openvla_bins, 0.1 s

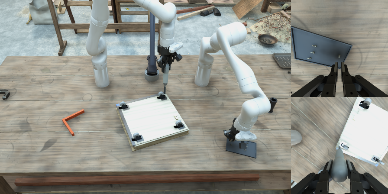R 114 -162 1339, 3 75 67, -72 48 -50, 34. L 441 207 1233, 0 54 84, -100 0 0, 8. Camera 1812, 0 -73 -69

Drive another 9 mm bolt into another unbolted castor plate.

129 130 129 128 128 128 73 128 129 129 128 128 128 27
